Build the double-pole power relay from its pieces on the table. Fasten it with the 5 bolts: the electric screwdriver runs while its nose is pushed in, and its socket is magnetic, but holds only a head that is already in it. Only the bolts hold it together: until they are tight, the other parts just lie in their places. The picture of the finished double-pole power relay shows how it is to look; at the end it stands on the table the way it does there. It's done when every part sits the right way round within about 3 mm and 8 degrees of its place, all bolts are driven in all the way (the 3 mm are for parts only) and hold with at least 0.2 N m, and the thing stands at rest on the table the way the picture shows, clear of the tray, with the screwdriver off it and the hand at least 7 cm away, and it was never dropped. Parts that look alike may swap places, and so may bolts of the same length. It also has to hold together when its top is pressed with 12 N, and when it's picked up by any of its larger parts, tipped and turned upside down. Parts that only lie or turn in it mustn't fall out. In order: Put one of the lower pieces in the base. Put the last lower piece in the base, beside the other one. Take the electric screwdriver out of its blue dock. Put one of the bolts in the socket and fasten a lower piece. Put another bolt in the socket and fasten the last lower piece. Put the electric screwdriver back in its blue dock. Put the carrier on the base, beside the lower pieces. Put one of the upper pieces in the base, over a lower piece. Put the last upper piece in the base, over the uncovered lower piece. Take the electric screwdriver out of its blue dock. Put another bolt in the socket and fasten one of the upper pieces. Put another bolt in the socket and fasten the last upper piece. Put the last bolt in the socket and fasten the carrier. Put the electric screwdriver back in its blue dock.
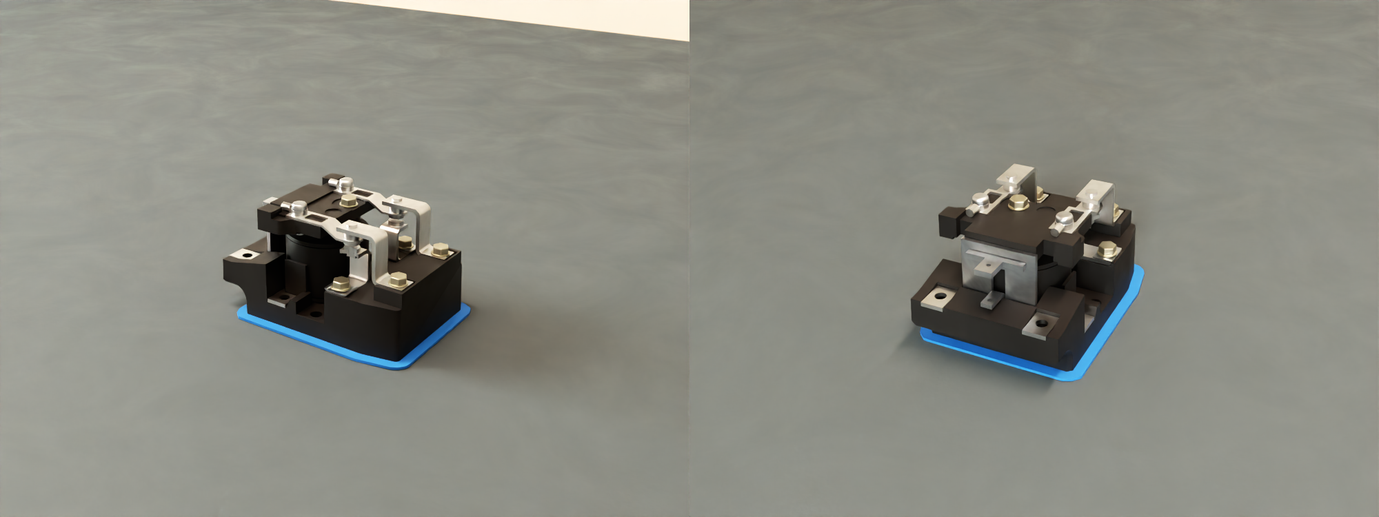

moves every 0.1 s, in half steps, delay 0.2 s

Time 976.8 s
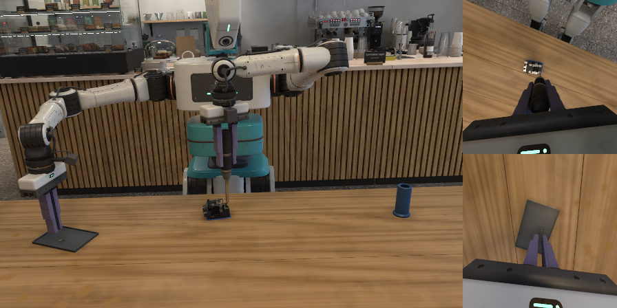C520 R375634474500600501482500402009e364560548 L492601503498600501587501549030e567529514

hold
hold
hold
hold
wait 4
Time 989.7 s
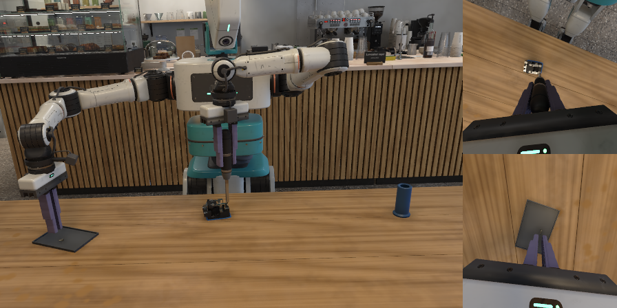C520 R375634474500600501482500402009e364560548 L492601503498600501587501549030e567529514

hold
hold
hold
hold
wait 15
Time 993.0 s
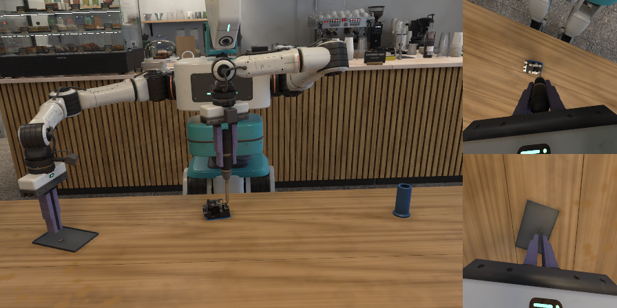C520 R375634474500600501482500402009e364560548 L492601503498600501587501549030e567529514

hold
hold
hold
hold
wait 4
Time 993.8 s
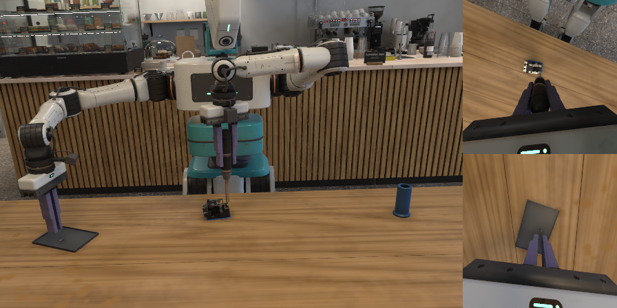C520 R375634474500600501482500402009e364560548 L492601503498600501587501549030e567529514

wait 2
L500502500
L497508499
L497512499
L500508500
L501506502
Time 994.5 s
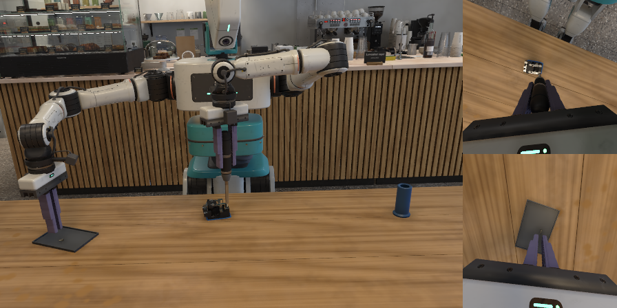C520 R375634474500600500482500402009e364560548 L492602502498600501587501549030e567529514

L501504502
L500502500
hold
hold
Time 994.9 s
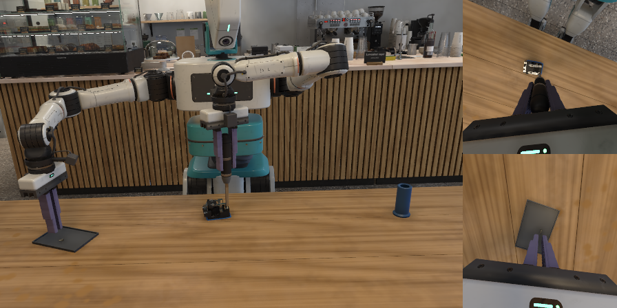C520 R375634474500600500482500402009e364560548 L492604503498600501587501549030e567530513

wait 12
L500500500
hold
L500502500
hold
L500500500
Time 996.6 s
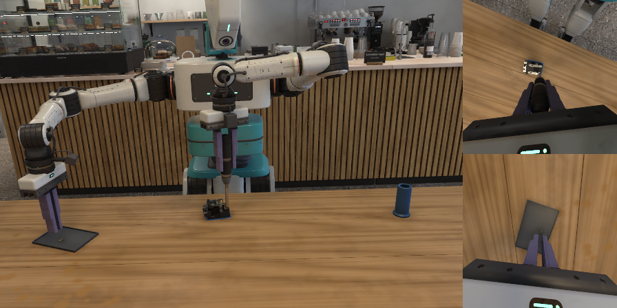C520 R375634474500600501482500402009e364560548 L492604502498600501587502549030e567531513

L499500498
hold
L502498499
L503498501
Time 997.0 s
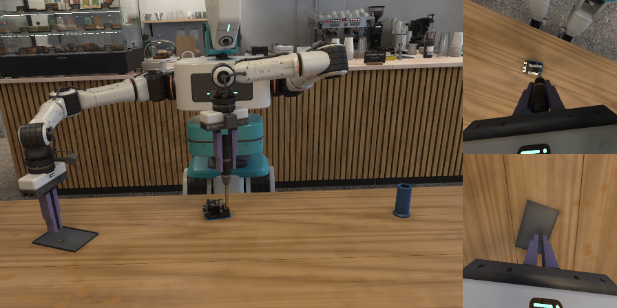C520 R375634474500600500482500402009e364560548 L492604502498600501587501549030e567531513

hold
L501498502
L498498501
hold
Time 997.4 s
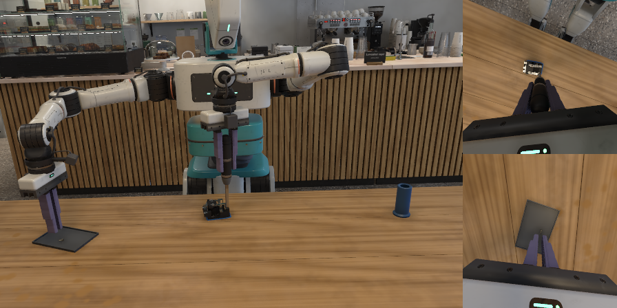C520 R375634474500600500482500402009e364560548 L492605502498600501587502549030e567531513

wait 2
L500500500
L500502500
L500506500
L500510500
L500512500
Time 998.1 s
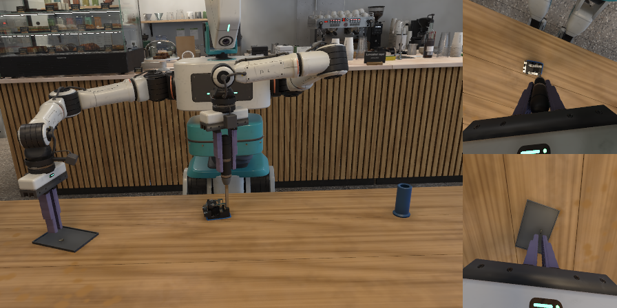C520 R375634474500600500482500402009e364560548 L492605502498600501587501549030e567531513

hold
L500510500
hold
hold
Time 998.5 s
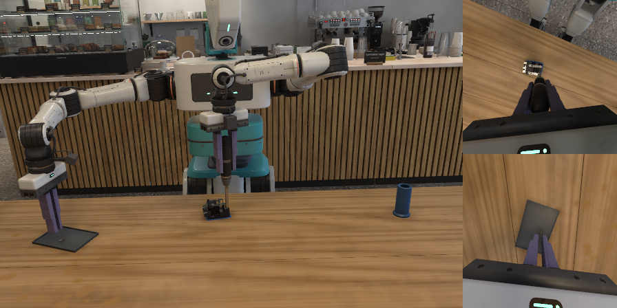C520 R375634474500600500482500402009e364560548 L492605502498600501587501549030e567531513

hold
hold
hold
hold
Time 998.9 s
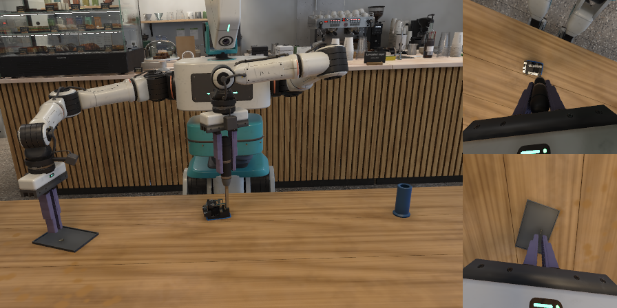C520 R375634474500600500482500402009e364560548 L492606502498600501587501549030e567532513

hold
L500508500
hold
hold
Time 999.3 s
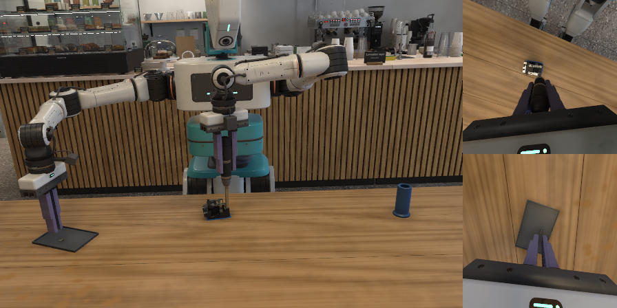C520 R375634474500600500482500402009e364560548 L492606502498600501587501549030e567532513

L500508500
hold
L500508500
hold
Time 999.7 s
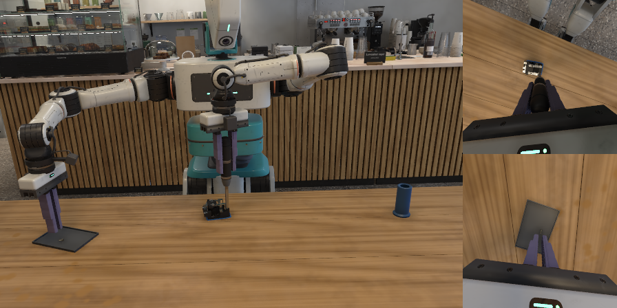C520 R375634474500600500482500402009e364560548 L492606502498600501587501549030e567532513

L500510500
hold
hold
hold
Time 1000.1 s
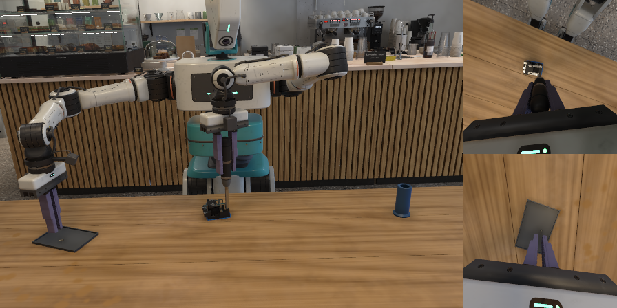C520 R375634474500600500482500402009e364560548 L492606502498600501587501549030e567532513

hold
hold
L500508500
hold
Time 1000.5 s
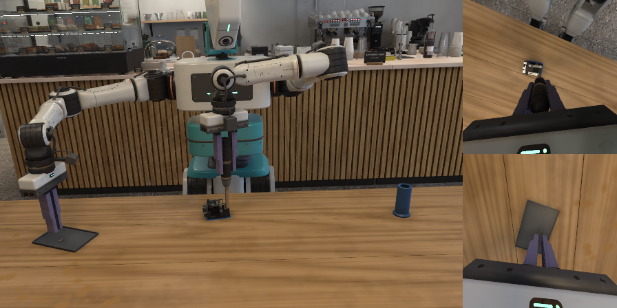C520 R375634474500600500482500402009e364560548 L492606502498600501587501549030e567532513

hold
L500510500
hold
hold
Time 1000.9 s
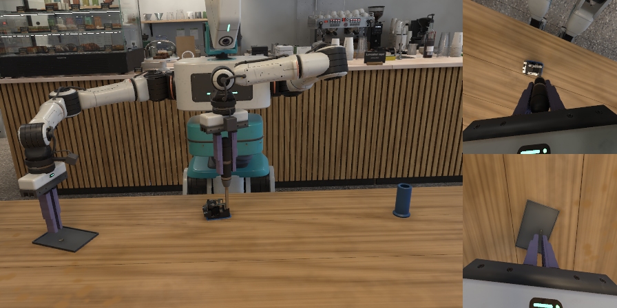C520 R375634474500600500482500402009e364560548 L492606502498600501587501549030e567532513

hold
hold
hold
hold
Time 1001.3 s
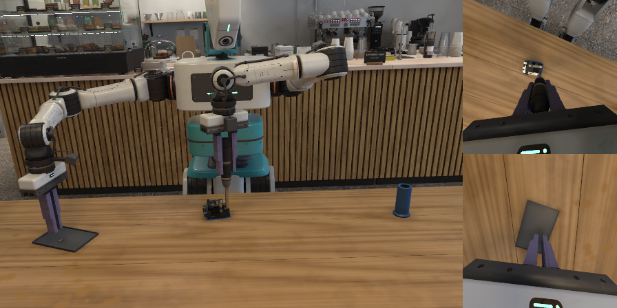C520 R375634474500600500482500402009e364560548 L492607502498600501587501549030e567532513

hold
hold
hold
hold
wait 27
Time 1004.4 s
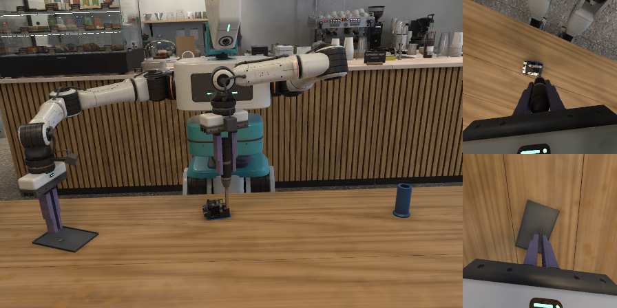C520 R375634474500600500482500402009e364560548 L492607502498600501587501549030e567532513

hold
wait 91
R499506498500498500500 L499506498
R499512498500494500500 L499500498
R499520498500492500500 L502498499500498500500
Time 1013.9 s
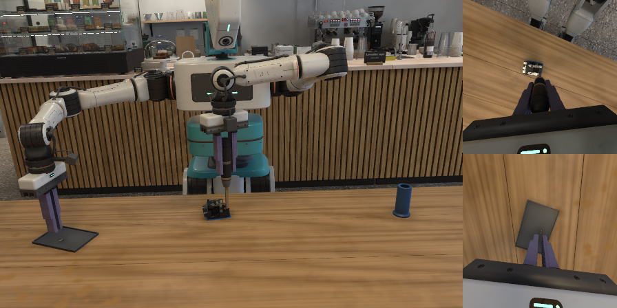C520 R375634474500600500482500402009e364560548 L492606502498600501587501549030e567532513

R501528496500488500500e502502495 L502500499498492501500
R501528497500488500500 L502500499498490501500e501492502
R499518498e502504499 L500498500500492500500
R500514500500498500500 L500494500
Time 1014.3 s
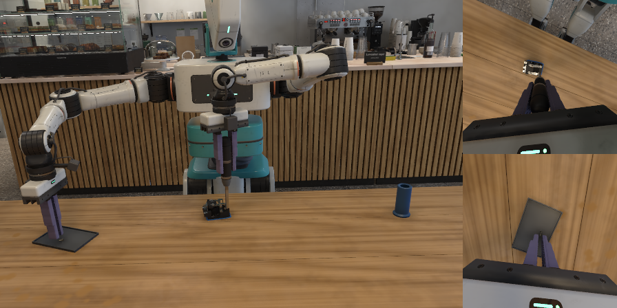C520 R375639474500600501490501401009e364560547 L492606502498600501585501552030e567532513

R498516501 L500488500
R499508498 L500486500
hold
hold
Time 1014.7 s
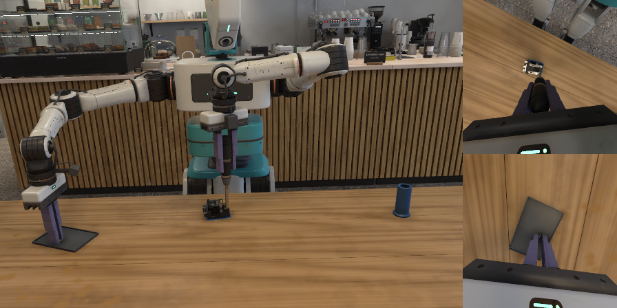C520 R375642474500600501491501400009e365561547 L492604502498600501584501554030e567531513

R500504500500500500497
hold
hold
R501504502500500500497
hold
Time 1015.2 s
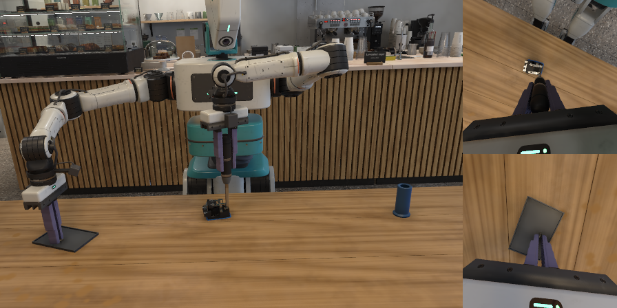C520 R375642473500600500491500400003e365561547 L492604502498600501584501554030e567530513

hold
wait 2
R501504502502500499504
hold
hold
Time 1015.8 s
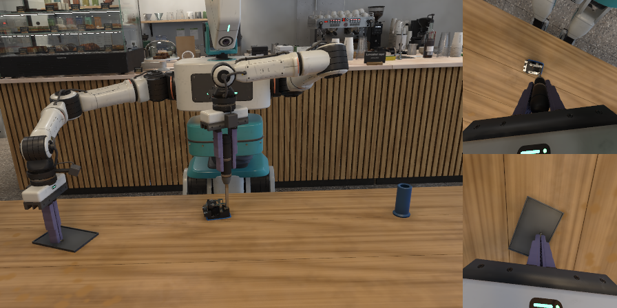C520 R375642473500600500491500400001e365561547 L492604502498600501584501554030e567530513

hold
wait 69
R501500502 L500496500
R501490504 L500490500
R506478504499500496500 L500482500
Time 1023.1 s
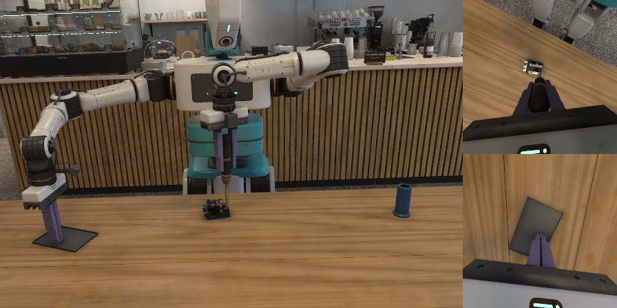C520 R375642473500600500491500400002e365561547 L492604502498600501584501554030e567530513

R526468508496502489500 L498470501
R548470515493504479500 L494460502
R574480523489506470500 L486454503
R592492531488508460500 L475448502
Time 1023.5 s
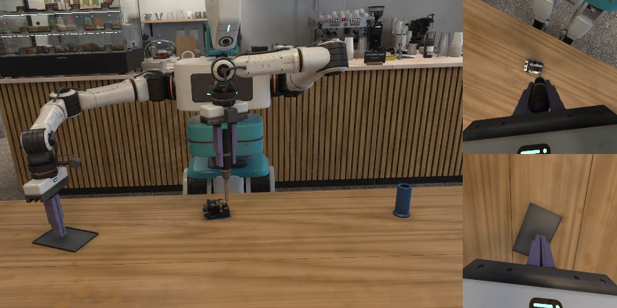C520 R379637475506600498490499400002e363560549 L492599502498600501584501554030e567529514

R599496533487508456500 L464446500499502498500
R601494534486508454500 L457448498499504498500e453470506
R603492534487508452500 L449452499500504500500
R603490534487508452500 L445462500499504503500
